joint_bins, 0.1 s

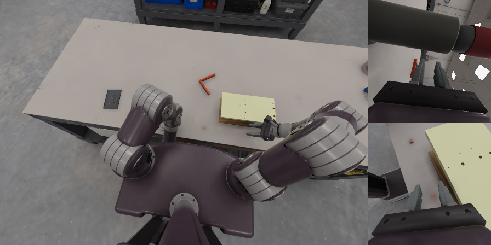R joints 47 30 72 60 49 48 11, 350 -309 93, 23 59 -78, 97 -23 11, 42. L joints -22 69 77 51 24 -107 -83, 434 129 84, 100 1 1, -1 -1 100, 26. Torso joints 782. Base. Camera 0 8 874, 39 6 -92, 16 -99 0

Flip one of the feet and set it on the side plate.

131 138 126 123 137 129 136 98 128 128 128 128 128 128 128 71 128 128 128 128
